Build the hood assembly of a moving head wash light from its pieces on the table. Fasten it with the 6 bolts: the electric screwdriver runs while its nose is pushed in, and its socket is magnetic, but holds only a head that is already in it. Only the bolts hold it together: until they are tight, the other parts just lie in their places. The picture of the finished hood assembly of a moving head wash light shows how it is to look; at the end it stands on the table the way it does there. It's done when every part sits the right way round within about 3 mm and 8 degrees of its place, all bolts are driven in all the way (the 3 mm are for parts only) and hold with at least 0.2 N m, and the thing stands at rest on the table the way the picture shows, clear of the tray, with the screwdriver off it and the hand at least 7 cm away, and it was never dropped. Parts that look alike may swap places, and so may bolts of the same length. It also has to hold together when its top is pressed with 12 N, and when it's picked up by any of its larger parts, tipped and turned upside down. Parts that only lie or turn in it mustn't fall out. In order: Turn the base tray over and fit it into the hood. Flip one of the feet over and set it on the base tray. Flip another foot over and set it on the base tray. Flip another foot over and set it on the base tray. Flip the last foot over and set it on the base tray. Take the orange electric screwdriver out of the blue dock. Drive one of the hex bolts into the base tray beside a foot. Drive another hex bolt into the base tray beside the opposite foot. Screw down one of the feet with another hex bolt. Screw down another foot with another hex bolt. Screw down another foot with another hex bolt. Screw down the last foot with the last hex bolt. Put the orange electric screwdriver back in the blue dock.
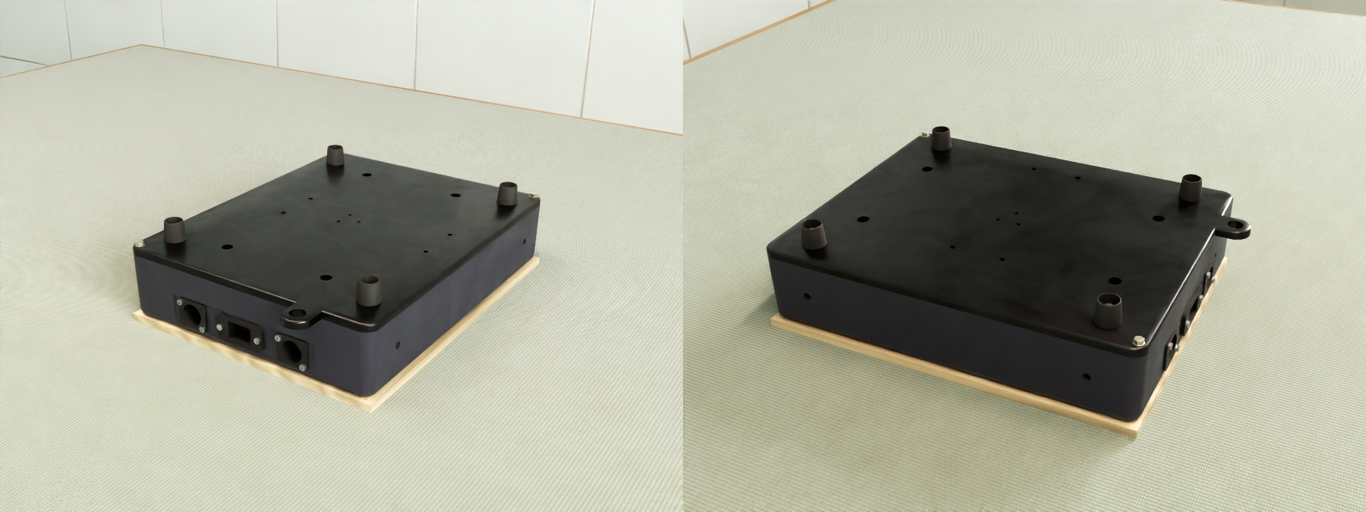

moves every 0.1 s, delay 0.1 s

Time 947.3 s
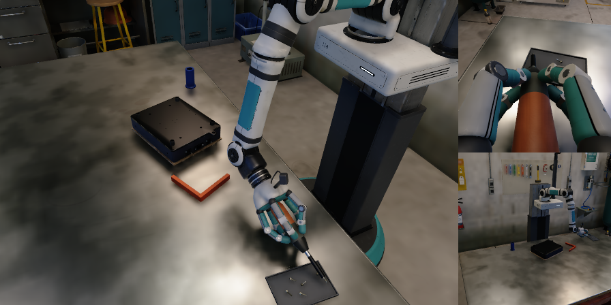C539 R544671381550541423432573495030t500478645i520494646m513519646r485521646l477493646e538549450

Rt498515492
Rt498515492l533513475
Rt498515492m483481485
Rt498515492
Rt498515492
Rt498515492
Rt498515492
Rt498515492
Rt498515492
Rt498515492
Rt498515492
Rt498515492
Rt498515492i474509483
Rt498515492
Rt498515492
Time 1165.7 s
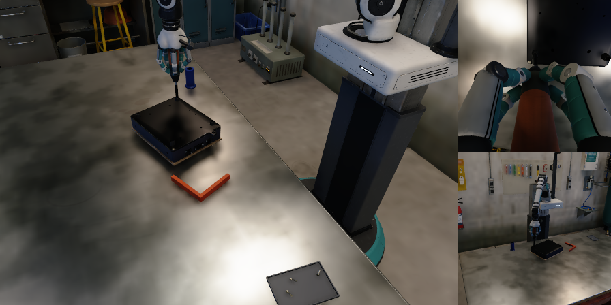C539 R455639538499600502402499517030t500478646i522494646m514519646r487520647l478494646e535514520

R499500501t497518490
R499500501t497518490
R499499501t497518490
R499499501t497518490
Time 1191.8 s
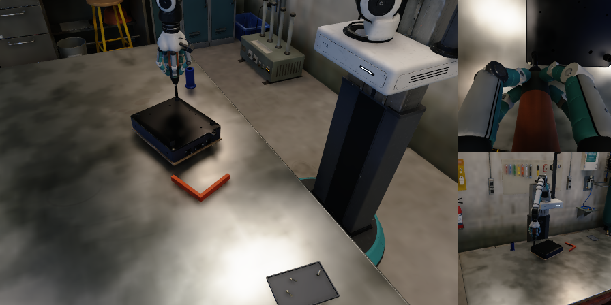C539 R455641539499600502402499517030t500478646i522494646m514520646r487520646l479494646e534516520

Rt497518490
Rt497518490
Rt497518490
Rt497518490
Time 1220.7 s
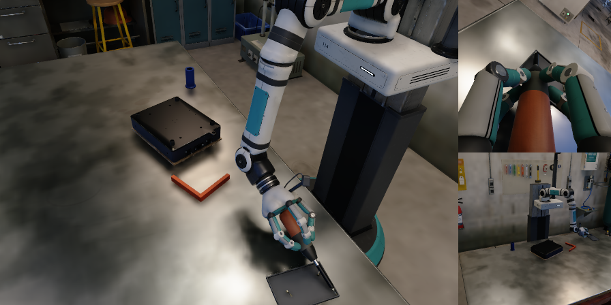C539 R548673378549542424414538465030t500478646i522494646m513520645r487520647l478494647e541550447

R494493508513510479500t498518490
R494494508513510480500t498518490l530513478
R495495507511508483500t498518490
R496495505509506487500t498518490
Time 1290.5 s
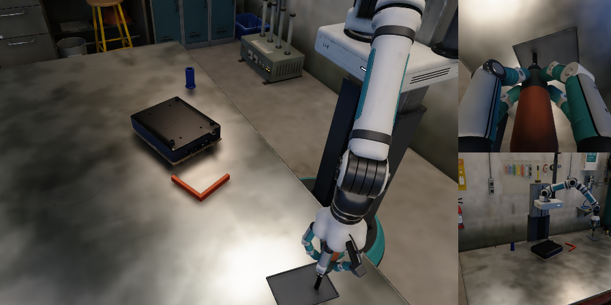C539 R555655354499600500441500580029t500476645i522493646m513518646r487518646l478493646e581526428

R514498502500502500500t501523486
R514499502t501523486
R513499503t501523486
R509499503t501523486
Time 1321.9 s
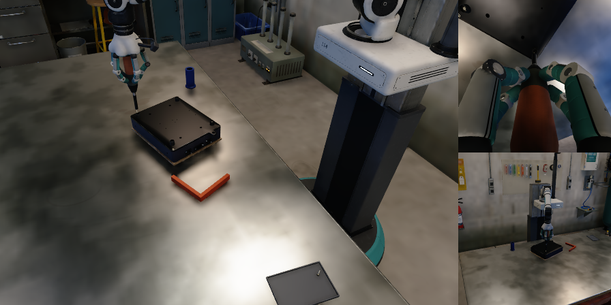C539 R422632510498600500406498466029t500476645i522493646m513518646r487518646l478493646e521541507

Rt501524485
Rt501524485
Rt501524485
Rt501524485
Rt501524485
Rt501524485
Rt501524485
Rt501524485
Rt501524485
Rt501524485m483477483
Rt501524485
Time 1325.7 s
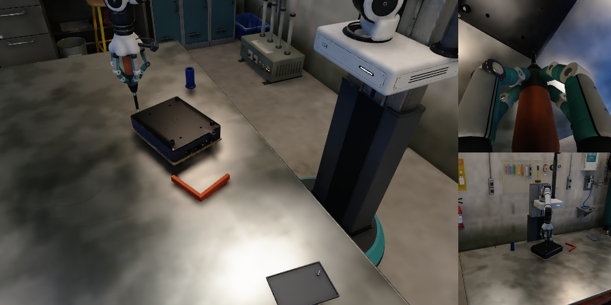C539 R422632510498600500406498466029t500476645i522493646m513518646r487518646l478493646e521541507

Rt501524485
Rt501524485
Rt501524485
Rt501524485
Rt501524485
Rt501524485
Rt501524485
Rt501524485l530507481
Rt501524485
Rt501524485
Rt501524485
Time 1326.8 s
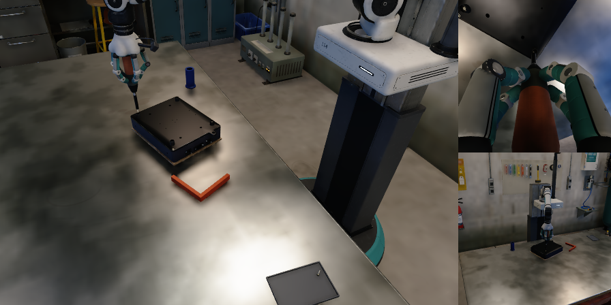C539 R422632510498600500406498466029t500476645i522493646m513518646r487518646l478493646e521541507

Rt501524485
Rt501524485
Rt501524485
Rt501524485l530506481
Rt501524485
Rt501524485
Rt501524485
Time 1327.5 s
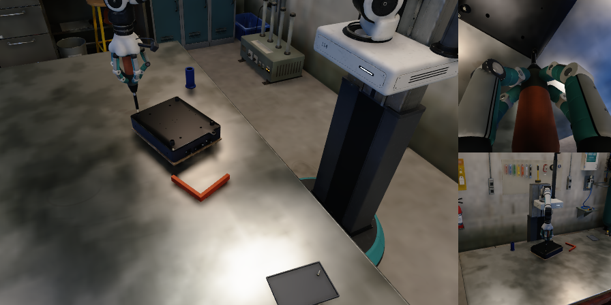C539 R422632510498600500406498466029t500476645i522493646m513518646r487518646l478493646e521541507

Rt501524485
Rt501524485
Rt501524486
Rt501524486
Rt501524486
Rt501524485
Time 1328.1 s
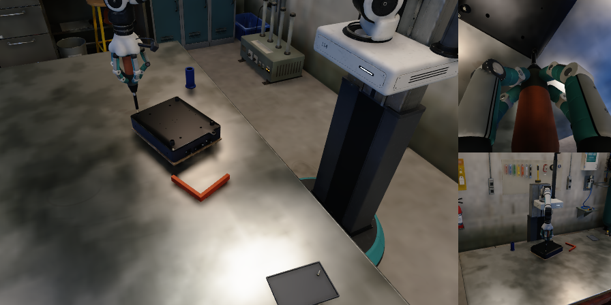C539 R422632510498600500406498466029t500476645i522493646m513518646r487518646l478493646e521541507

R502498499t501524485
R502500498t501524485
R502501497t501524485
R502501497t501524485
R502500499t501524485
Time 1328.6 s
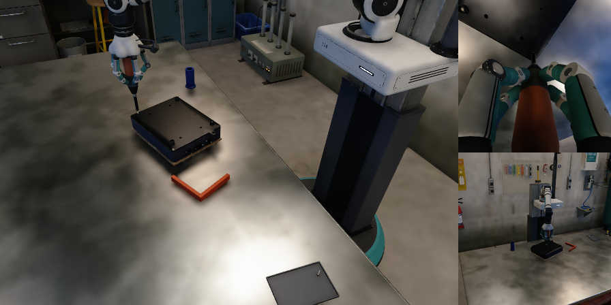C539 R422634509498600500406498467029t500476645i522493646m513518646r487518646l478493646e521541507

R502501500t501524485
R502501501t501524485
R501501500t501524485
R501501500t501524485
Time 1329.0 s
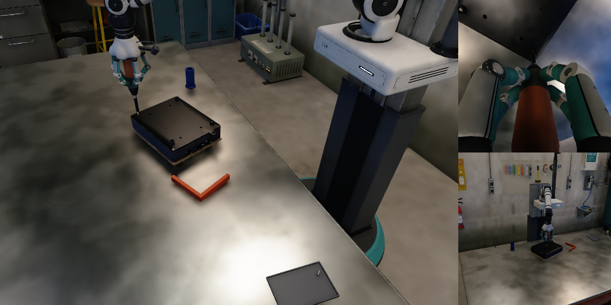C539 R422635510498600500406498466029t500476645i522493646m513518646r487518646l478493646e521542507

R501501500t501524485
R501500500t501524485
Rt501524485
Rt501524485
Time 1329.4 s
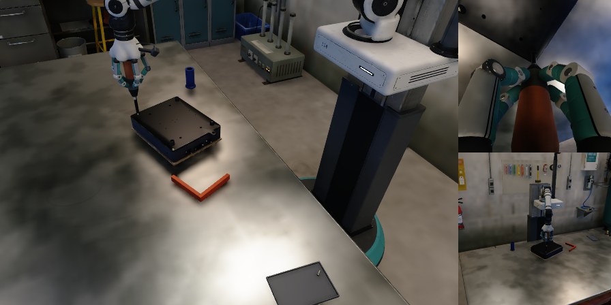C539 R422636509498600500406498466029t500476645i522493646m513518646r487518646l478493646e521543507

Rt501524485
Rt501524485
Rt501524485
R502498500t501524485
R502499500t501524485
R502499501t501524485
R501499501t501524486
R501500500t501524486
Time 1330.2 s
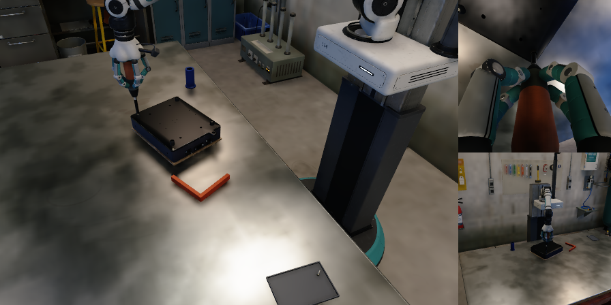C539 R422637510498600500406498466029t500476645i522493646m513518646r487518646l478493646e521543507

R501500500t501524485
R501499500t501524485
R501499500t501524485
Rt501524486
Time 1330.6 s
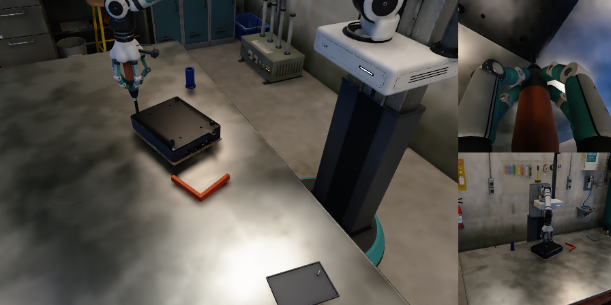C539 R422637510498600500406498466029t500476645i522493646m513518646r487518646l478493646e521544507

Rt501524486
Rt501524486
Rt501524486
Rt501524486
Rt501524486
Rt501524486
Rt501524486
Rt501524486
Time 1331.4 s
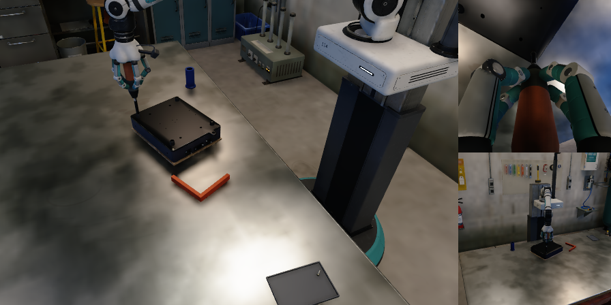C539 R422638510498600500406498466029t500476645i522493646m513518646r487518646l478493646e520544507

Rt501524486
Rt501524486
Rt501524486
Rt501524486
Rt501524486
Rt501524486
Rt501524486
Rt501524486m484475482
Rt501524486
Rt501524486
Rt501524486
Rt501524486
Rt501524486
Rt501524486m484476482
Rt501524486
Rt501524486
Rt501524486
R502499500t501524486
R503499499t501524486
R503498498t501524486
R503498498t501524486
R503498498t501524486
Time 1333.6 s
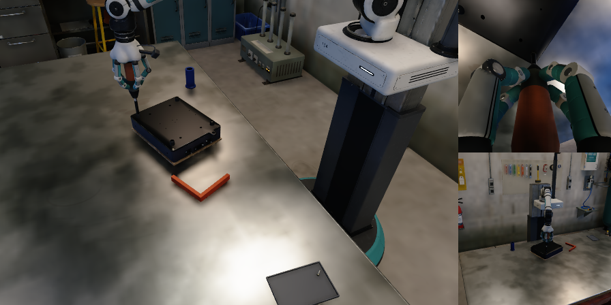C539 R422638509498600500406498467029t500476645i522493646m513518646r487518646l478493646e521543507

Rt501524486r518475480
R503499499t501524486
Rt501524486
R502499500t501524486
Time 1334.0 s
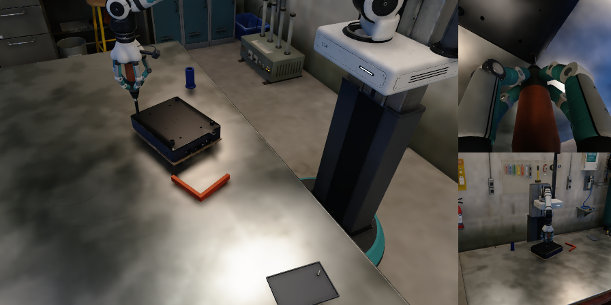C539 R423638509498600500406498466029t500476645i522493646m513518646r487518646l478493646e521542507

R500499501t501524486
R500499502t501524486
R500499502t501524486
Rt501524486
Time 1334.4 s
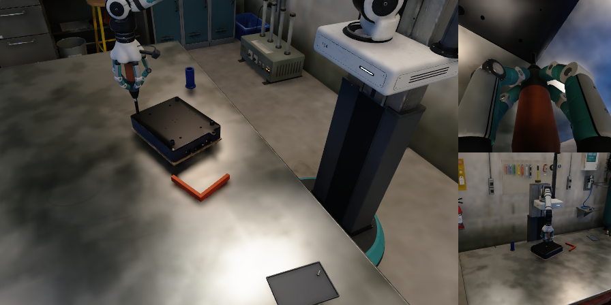C539 R423638509498600500406498466029t500476645i522493646m513518646r487518646l478493646e521543507

Rt501524486
Rt501524486
Rt501524486m483476482
Rt501524486l530505481
Rt501524486
Rt501524486
Rt501524486l530506481
Rt501524486
Rt501524486
Rt501524486
Rt501524486
Rt501524486
Rt501524486
Rt501524486
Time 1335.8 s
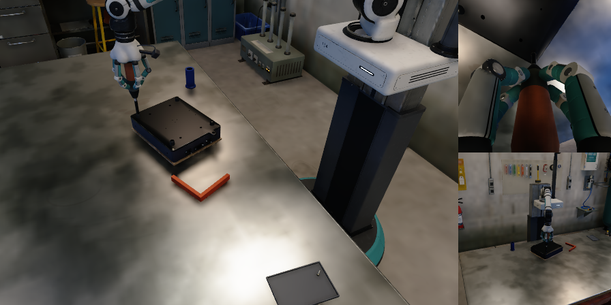C539 R422638509498600500406498466029t500476645i522493646m513518646r487518646l478493646e521543507

Rt501524486
Rt501524485
Rt501524485
Rt501524486
Rt501524486
Rt501524486
Rt501524485
Rt501524485r517474480
Rt501524486
Rt501524486
R501499500t501524485
R501500500t501524485
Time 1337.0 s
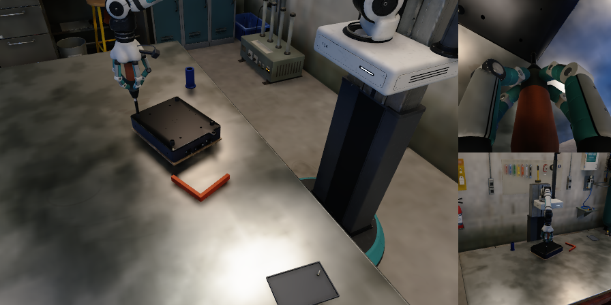C539 R422638509498600500406498466029t500476645i522493646m513518646r487518646l478493646e521543507

R501501500t501524485r518475480
R501502500t501524486
Rt501524486
R502502500t501524486
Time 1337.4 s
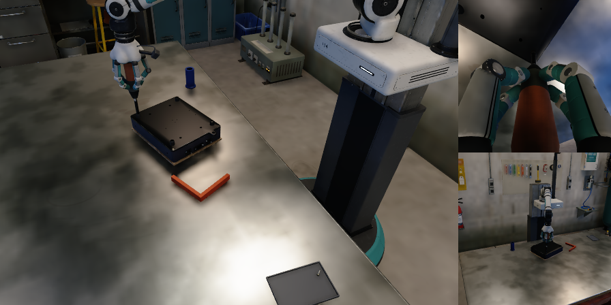C539 R422638509498600500406498466029t500476645i522493646m513518646r487518646l478493646e521544507

Rt501524486
Rt501524486
R501502500t501524486
Rt501524486
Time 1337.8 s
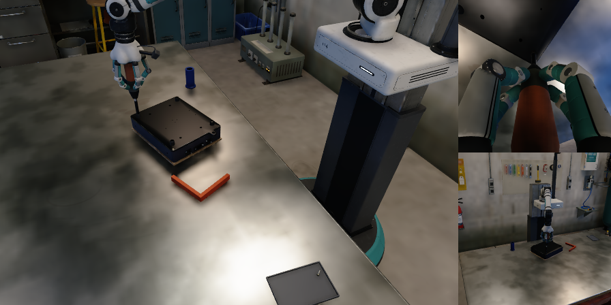C539 R422638509498600500406498466029t500476645i522493646m513518646r487518646l478493646e520544507

Rt501524486
Rt501524486
Rt501524486
Rt501524486
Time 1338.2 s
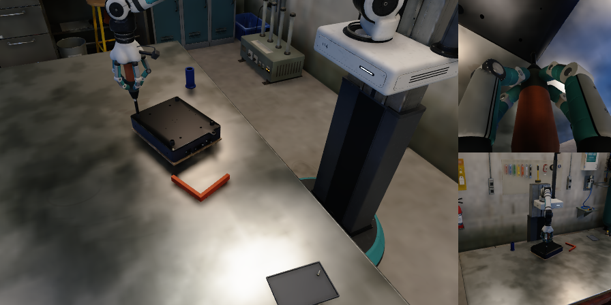C539 R422638509498600500406498466029t500476645i522493646m513518646r487518646l478493646e520544507

Rt501524486
R502502500t501524486
Rt501524486
Rt501524486
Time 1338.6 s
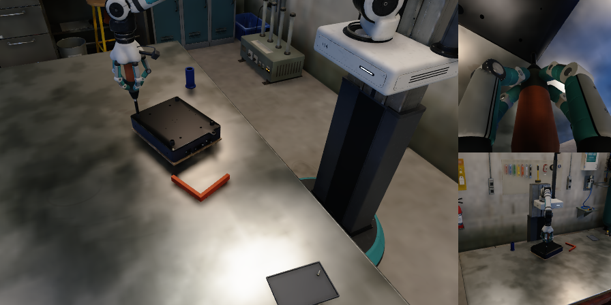C539 R422638509498600500406498466029t500476645i522493646m513518646r487518646l478493646e520544507

R501502500t501524486
Rt501524486
Rt501524486
R502502500t501524486
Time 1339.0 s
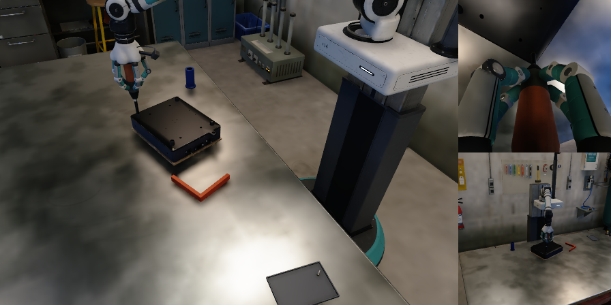C539 R422638509498600500406498466029t500476645i522493646m513518646r487518646l478493646e520545507

Rt501524486
R502503500t501524486
Rt501524486
Rt501524485
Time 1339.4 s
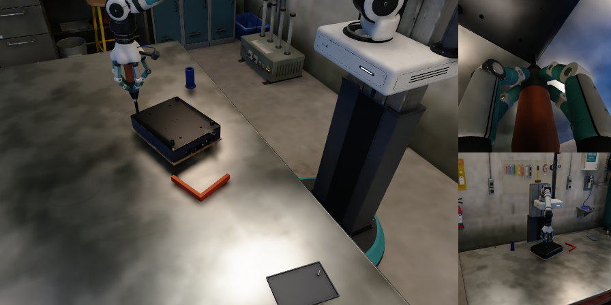C539 R422639509498600500406498466029t500476645i522493646m513518646r487518646l478493646e520545507

Rt501524485
Rt501524486
Rt501524485
Rt501524485i472508481
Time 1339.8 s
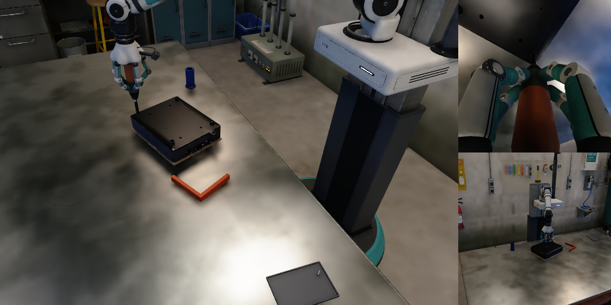C539 R422639509498600500406498466029t500476645i522493646m513518646r487518646l478493646e520545507

R502503500t501524485
Rt501524486r517475481
Rt501524486
Rt501524486
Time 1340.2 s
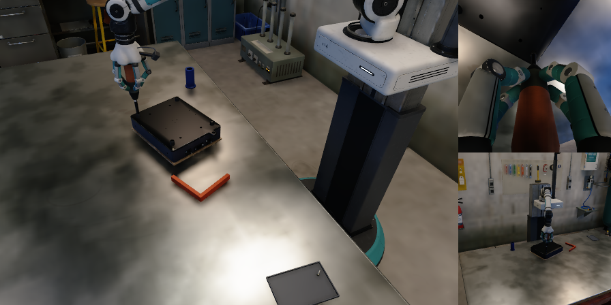C539 R422639509498600500406498466029t500476645i522493646m513518646r487518646l478493646e520545507

Rt501524486i472507482
Rt501524486
R501503500t501524486
Rt501524486m484475482
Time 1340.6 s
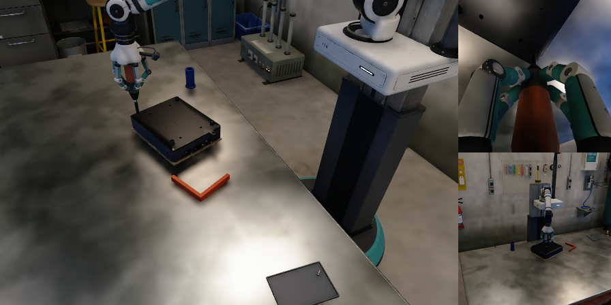C539 R422639509498600500406498466029t500476645i522493646m513518646r487518646l478493646e520545507

Rt501524486
Rt501524486
Rt501524486
Rt501524486
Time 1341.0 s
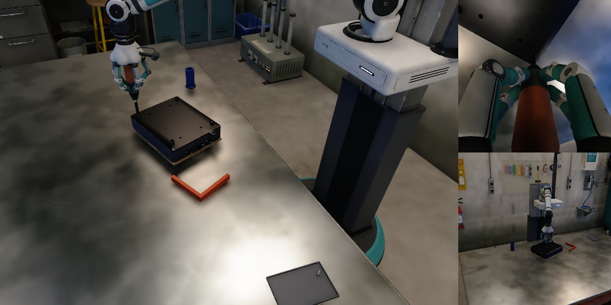C539 R422639509498600500406498466029t500476645i522493646m513518646r487518646l478493646e520545507

R502503500t501524486
Rt501524486
Rt501524486
Rt501524486
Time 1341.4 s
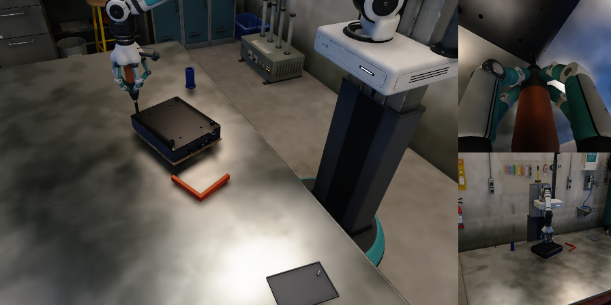C539 R422640509498600500406498466029t500476645i522493646m513518646r487518646l478493646e520545507

Rt501524486
Rt501524486i473512483m478479481r513472481l529501482
R502502500t501524486i473516483m475480481r508471482l528497484
Rt502524485i471515480m476479480r510472481l528499483
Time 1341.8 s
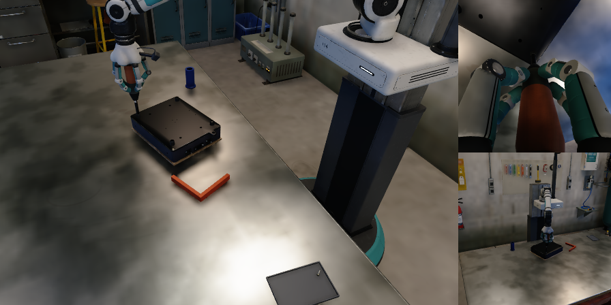C539 R422640509498600499406498466029t500476645i523491646m516517646r489518646l479493646e520545507

R502501501t502524485l529503482
R502499500500500500500t502524485i472510481m482476481r516474480l530506481
R502497499t501524485i473508483m485475482l530508481
R502495499t501524486i473507483r519475480l531509481
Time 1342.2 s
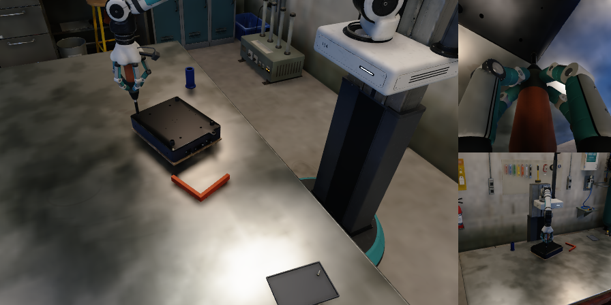C539 R422639510498600500406498466029t500476645i522494645m511519645r485517646l477491646e520545507

Rt501514493i484504492m491485492r511485491l518505491
R501496500t500501499i498501499m498499499r501498499l502500499
Rt500499500i500501500m499501500r499500500l500499500
Ri500501499l500499499
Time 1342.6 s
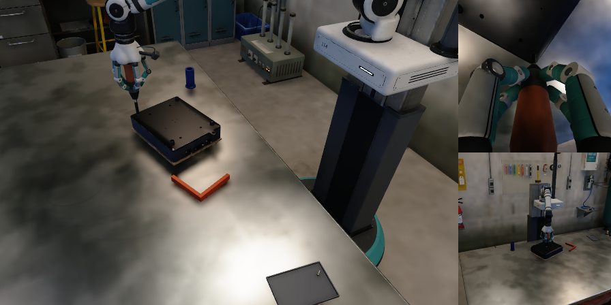C539 R422639509498600500406498466032t500474646i523493646m512519646r484518647l476491647e520544507

R502497500t500500499i500501499m500500499r500500499l500499499
Rt500500499i500500499m500500499r500500499
Rt500498499i503499499m501502499r498502499l498499500
Rt500497500m502502499
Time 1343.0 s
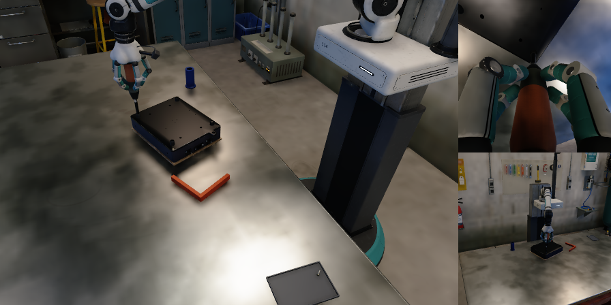C539 R422638509498600500406498466035t500473645i524493646m512521646r483519646l474490647e521544507

Rt500498500m501502500
Rt500499501i502499501m503503501r499503501l498500500
Ri502499501m503502501r500503501
R501500500i502498501m503502501r500503501l498501500
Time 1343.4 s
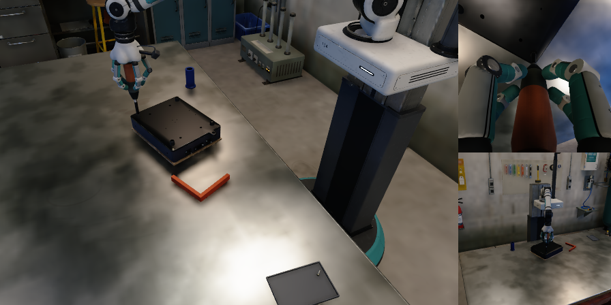C539 R422638509498600500406498466041t500471645i527492646m514523646r481522646l472489647e521544507

R501501500501500499500t500498501m502500501r501501500l500501500
R502502500t500500501m502500500r501501500l500501500
R502502500501500499500m501500500
hold
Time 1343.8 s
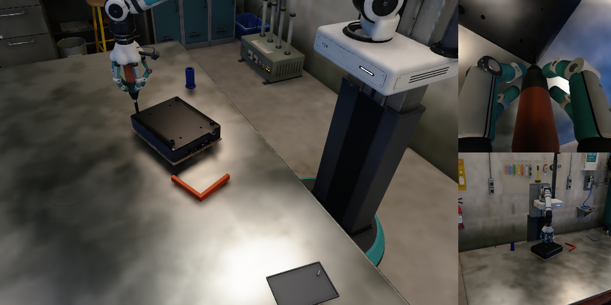C539 R422639510499600501406499466043t500470647i528491646m517524647r482524647l471490647e520545507

hold
hold
hold
hold
hold
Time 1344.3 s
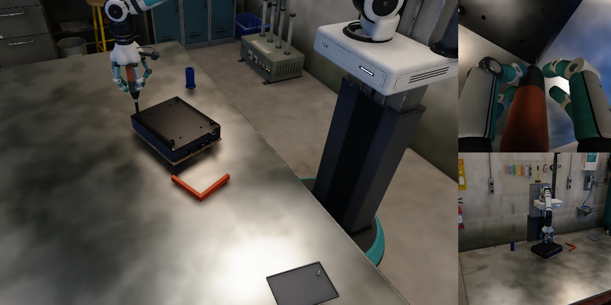C539 R422639510499600501406500466043t500470647i528491646m517524647r483524647l471490647e520546507

Rt500501500m500499500r500499500l501501500
Rt500504500i497501500m498497500r502497500l504502500
Rt500505500i496501500m497496500r503496500l505502500
Rt500505500m497496500r503496500l505501500
Rt500505500i496501500m497496500r503496500l506501500
R501498500t500501500i496501501m498498500r500500499l506502500
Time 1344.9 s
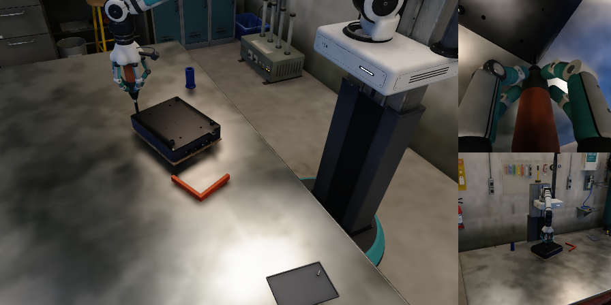C539 R422639510499600501406500466034t500475647i525492646m515521647r485521647l476492647e520546507

Ri496501500m500500499r500500499l501500499
Rt500508496i492503496m493491495r506491495l510503495
Rt500517492i481506489m486481488r514481489l522507487
Rt500524486i471509480m480473479r520473480l532510478
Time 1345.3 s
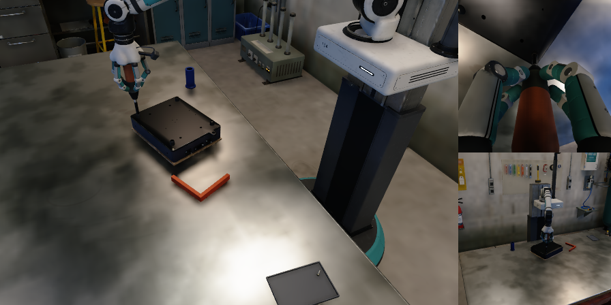C539 R422639510499600501406500466033t500476647i523493647m515520647r485521646l477492647e520546507

Rt500524486i471510480r519473480l532511478
hold
Rl531510479
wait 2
Rm480475479
Rr517473480
hold
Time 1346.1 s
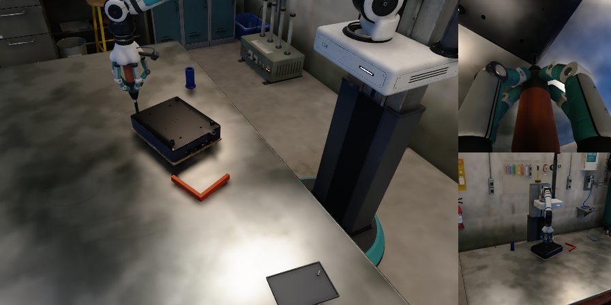C539 R422639510499600501406500466030t500478646i522493646m514519646r487520646l478493646e520546507

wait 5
Rm480475480
hold
hold
hold
hold
Rr517473481
hold
Ri472510480
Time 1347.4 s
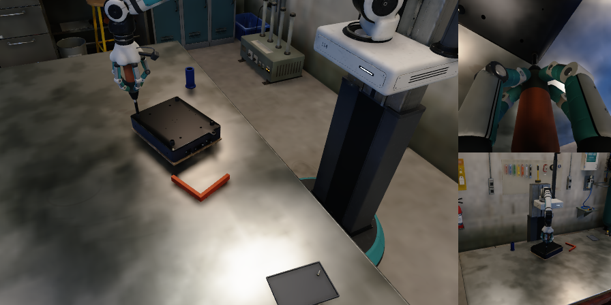C539 R422639510499600501406500466030t500478646i522493646m514519646r487519646l478493646e520546507

Rl531511479
hold
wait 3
Rr517472480
hold
